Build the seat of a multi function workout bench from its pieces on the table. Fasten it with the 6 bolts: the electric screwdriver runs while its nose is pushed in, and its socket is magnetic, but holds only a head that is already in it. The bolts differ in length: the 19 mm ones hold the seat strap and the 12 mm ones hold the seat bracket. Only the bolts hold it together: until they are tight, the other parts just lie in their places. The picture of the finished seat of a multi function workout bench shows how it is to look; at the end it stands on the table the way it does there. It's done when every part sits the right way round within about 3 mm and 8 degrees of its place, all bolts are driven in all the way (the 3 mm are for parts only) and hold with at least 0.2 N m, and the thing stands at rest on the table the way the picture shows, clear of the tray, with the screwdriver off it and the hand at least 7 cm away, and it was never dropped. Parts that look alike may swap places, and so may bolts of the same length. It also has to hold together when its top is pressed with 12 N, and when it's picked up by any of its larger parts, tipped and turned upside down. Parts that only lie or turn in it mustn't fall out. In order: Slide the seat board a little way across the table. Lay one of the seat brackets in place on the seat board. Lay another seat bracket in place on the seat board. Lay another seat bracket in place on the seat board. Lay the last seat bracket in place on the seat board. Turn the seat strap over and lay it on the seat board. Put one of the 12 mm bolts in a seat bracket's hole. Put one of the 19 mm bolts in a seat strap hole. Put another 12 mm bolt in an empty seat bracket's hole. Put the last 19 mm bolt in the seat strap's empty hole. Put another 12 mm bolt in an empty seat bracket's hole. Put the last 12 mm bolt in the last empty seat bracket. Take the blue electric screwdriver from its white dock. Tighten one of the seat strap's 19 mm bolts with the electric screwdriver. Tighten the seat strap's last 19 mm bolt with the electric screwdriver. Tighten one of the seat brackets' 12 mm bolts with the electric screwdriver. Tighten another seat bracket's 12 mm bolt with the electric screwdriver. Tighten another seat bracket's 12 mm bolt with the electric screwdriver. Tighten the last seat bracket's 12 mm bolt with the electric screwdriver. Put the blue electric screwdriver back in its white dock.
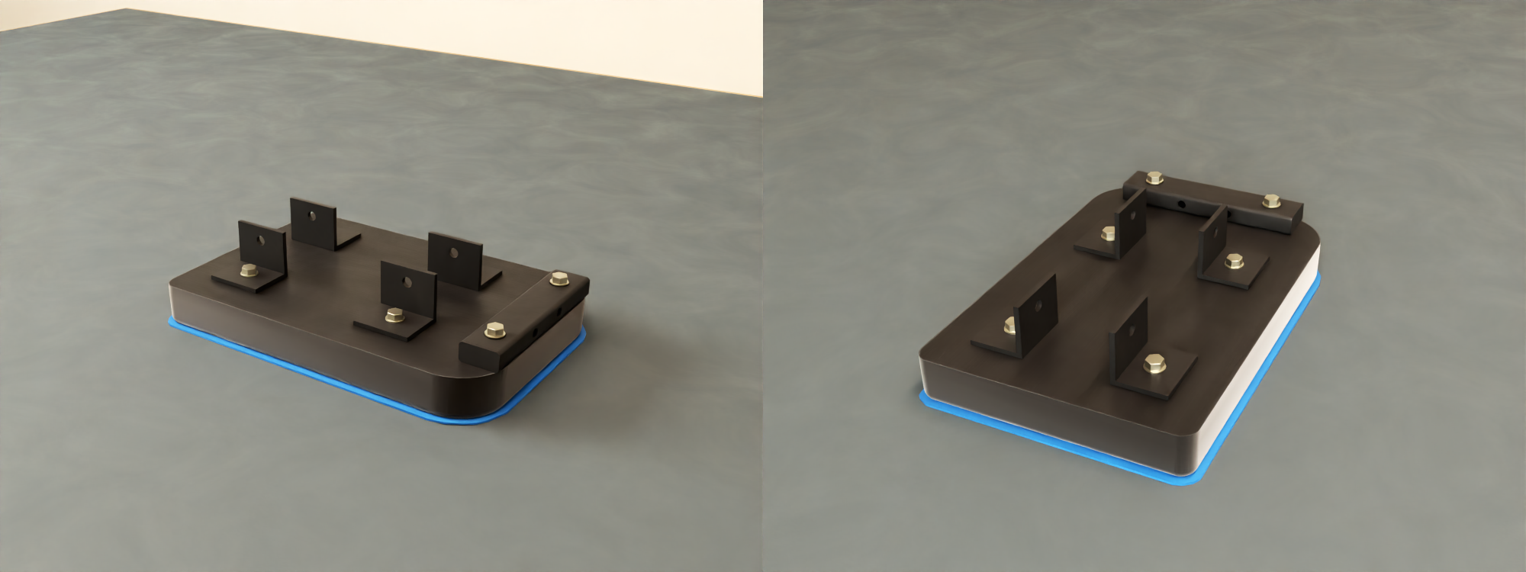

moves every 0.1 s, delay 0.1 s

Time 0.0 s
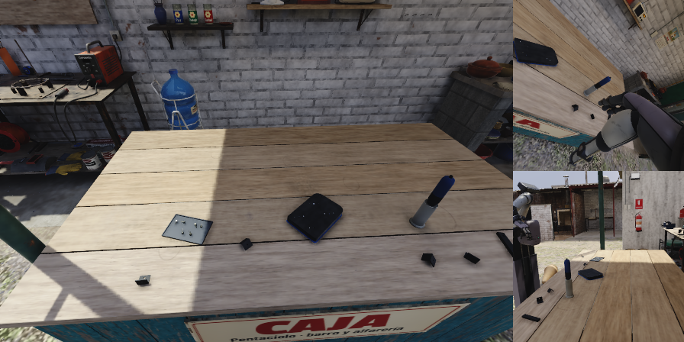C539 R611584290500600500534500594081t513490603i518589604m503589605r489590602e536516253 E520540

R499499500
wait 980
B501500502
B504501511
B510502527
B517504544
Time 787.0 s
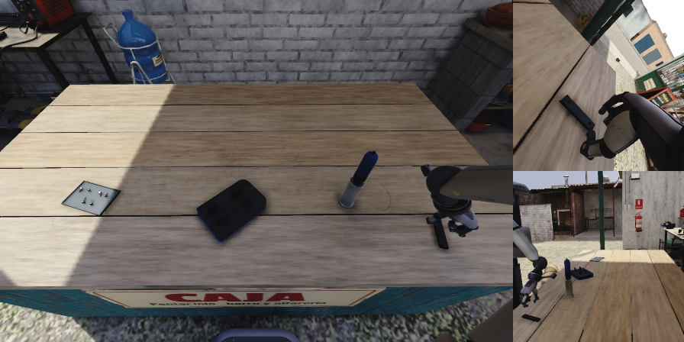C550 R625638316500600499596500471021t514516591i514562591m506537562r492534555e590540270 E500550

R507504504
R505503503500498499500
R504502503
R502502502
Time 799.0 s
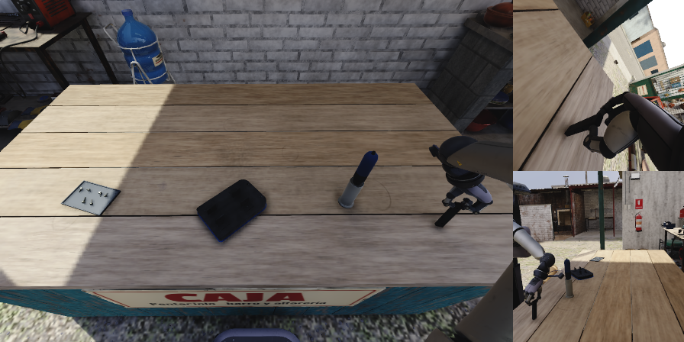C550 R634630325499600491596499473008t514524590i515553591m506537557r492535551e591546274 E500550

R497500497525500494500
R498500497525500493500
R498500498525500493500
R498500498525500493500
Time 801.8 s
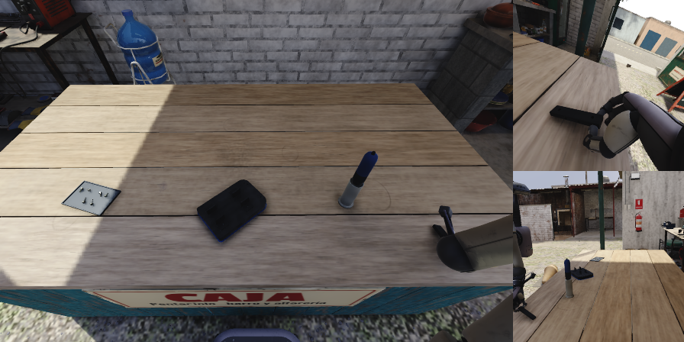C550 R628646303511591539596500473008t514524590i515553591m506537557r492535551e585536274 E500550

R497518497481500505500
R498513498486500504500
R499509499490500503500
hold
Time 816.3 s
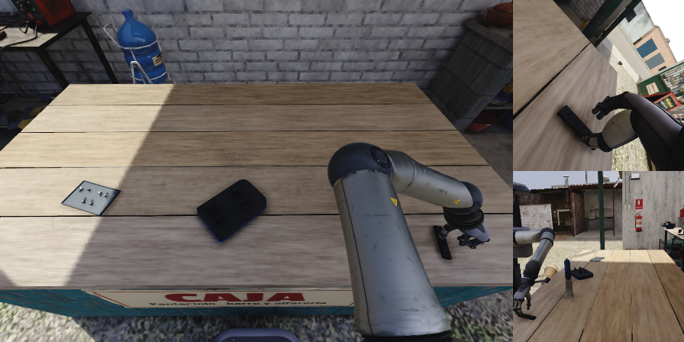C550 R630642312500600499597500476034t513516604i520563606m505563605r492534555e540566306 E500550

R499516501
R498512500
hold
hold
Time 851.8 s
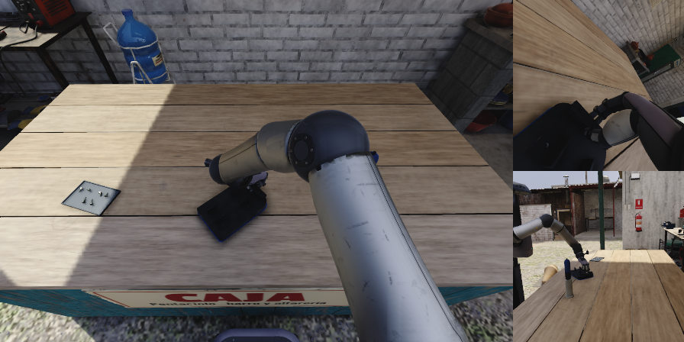C550 R499640351502600503576497565015t512524604i520552606m505552605r492536547e521546296 E500550

R500503500
R500502500
R500501500
R499501500
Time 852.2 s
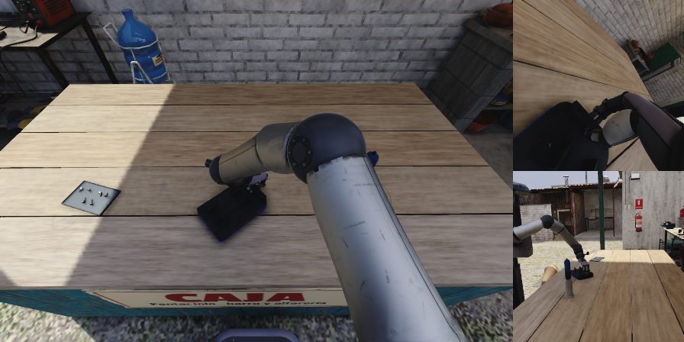C550 R499642351502600502576497564015t512524604i520552606m505552605r492536547e521547297 E500550

R497500499
R497500498
R498500497
R499500497
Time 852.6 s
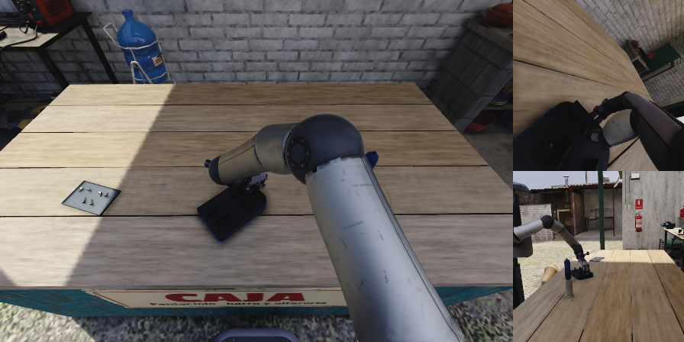C550 R498642351502600502576497564015t512524604i520552606m505552605r492536547e521547297 E500550

R501500497
R502500497
R503500499
R503500501
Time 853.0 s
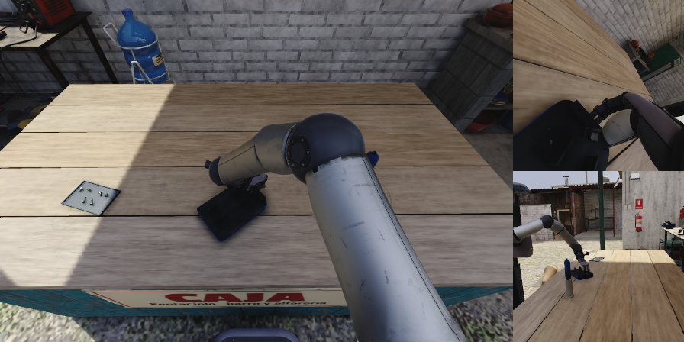C550 R499642350502600502576497565015t513524604i520552606m505552605r492536547e521547296 E500550

R502500503
R501500503
R499500502
R498500500
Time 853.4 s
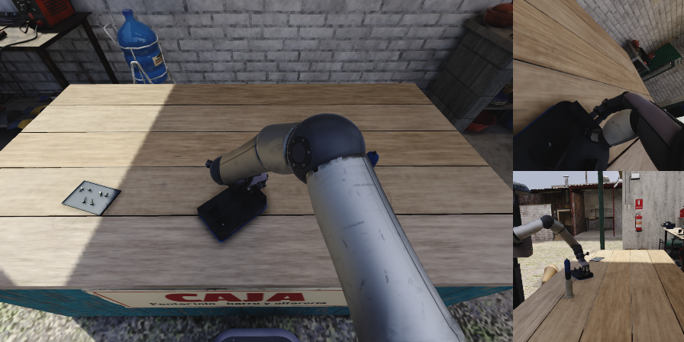C550 R499642351502600502576497565015t512523605i520551605m505551605r492536547e521547297 E500550

R498500499
R498500498
hold
R498500498
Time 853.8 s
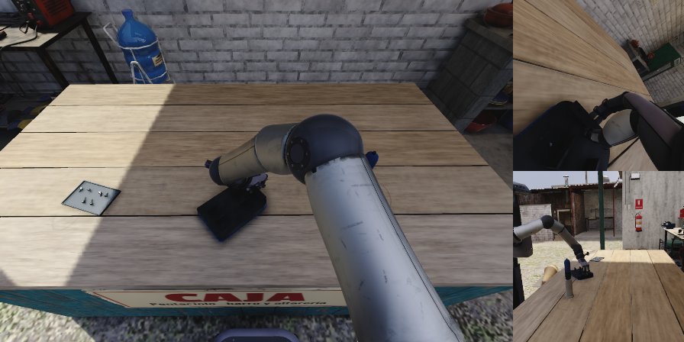C550 R499642351502600502576497564015t512524604i520552606m505552605r492536547e521547297 E500550

hold
hold
hold
hold
hold
hold
hold
hold
hold
hold
hold
hold
hold
hold
hold
hold
hold
hold
hold
hold
hold
hold
hold
hold
hold
hold
hold
hold
hold
hold
hold
hold
hold
hold
hold
hold
hold
hold
Ri499492497
hold
hold
hold
hold
hold
hold
hold
hold
hold
Rt502514496
hold
hold
hold
hold
hold
hold
hold
hold
hold
hold
hold
hold
hold
hold
hold
hold
hold
hold
hold
hold
hold
hold
hold
hold
Rt503514496
hold
hold
hold
hold
hold
hold
Rt502514496
hold
hold
hold
hold
hold
hold
hold
hold
hold
hold
hold
hold
hold
hold
hold
hold
Rm500492497
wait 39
Rt503514496
hold
hold
hold
Rm499492496
hold
hold
Rm500492497
Rt502514496
hold
hold
hold
hold
hold
hold
hold
hold
hold
hold
hold
hold
hold
hold
hold
hold
hold
hold
hold
hold
hold
hold
hold
hold
hold
hold
hold
hold
hold
hold
hold
hold
hold
hold
hold
hold
hold
hold
Rt501512497i499493498m500493497
Rt501505499i499497499m500497499
Rt500499500i500501500m500501500
Rt500498500i500502500m500502500
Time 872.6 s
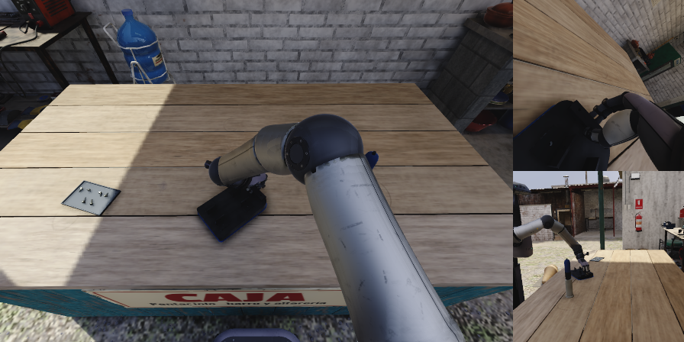C550 R498642351502600502576497565016t513524605i521553606m505553605r492536547e520547297 E500550

Rt500497500i500503500m500503500
Rt500496500i500503500m500503500
Rt500491500i500509500m500508500r500499503
Rt500490500i500507500r500499504
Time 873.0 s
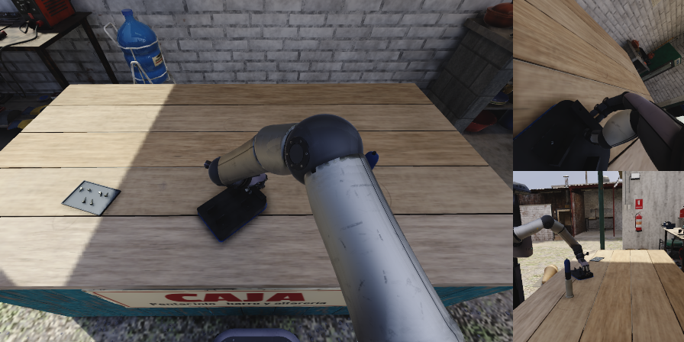C550 R498642351502600502576497565025t513520604i521558606m505558606r492536547e520547297 E500550

Rt500491500i499505500r500500505
Rt500493500r500499505
R500499499r500499504
R500493499r500499503e504497500
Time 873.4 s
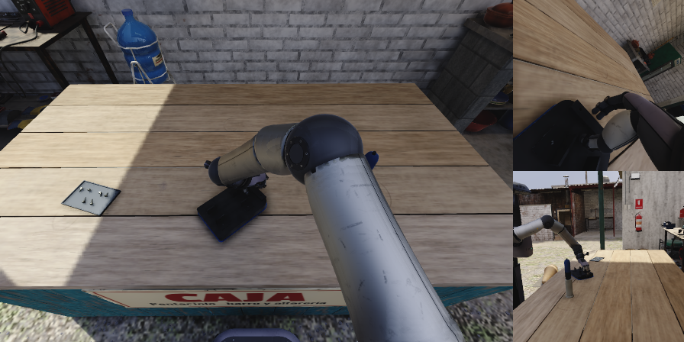C550 R498642351502600502576497565038t513512604i520563606m505563606r492534554e520547297 E500550

R500484499t500499500
R500478499t500503501
R500476499t500505501
R500482499t500505500
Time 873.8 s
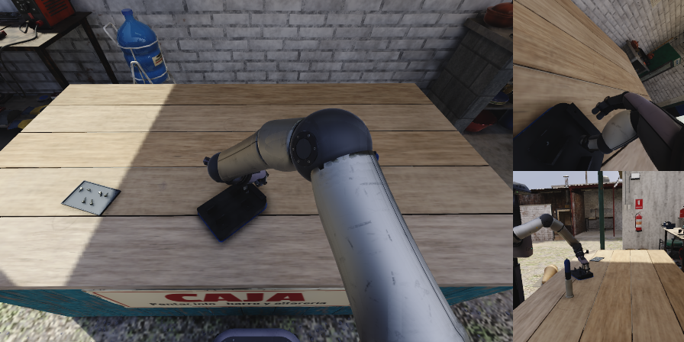C550 R498637350502600502576497565037t513513605i520563606m505563606r492534555e522544295 E500550

hold
hold
hold
hold
hold
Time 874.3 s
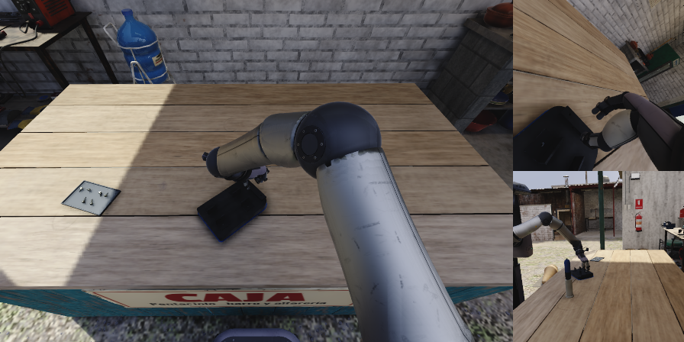C550 R498634350502600502576497565034t513516605i520563606m505563606r492534555e523542295 E500550

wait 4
Rt500499500i500501500m500499500
Rt500494501i499507501m500494497
Rt500485501i497516501m499479482
Rt500478500i494522499m499477469
Rt500480498i495518497m500483465
Ri496510497m501494479
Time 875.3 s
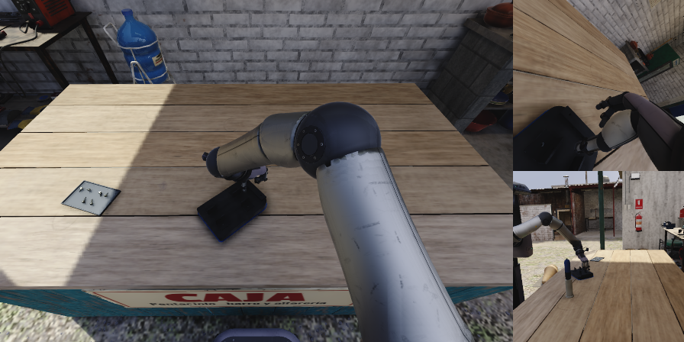C550 R498634350502600502576497565050t513499605i516583606m504540581r492534555e523542295 E500550

Rt500494498m501499489
Rm501499495
Rm500500497
Rm500500498
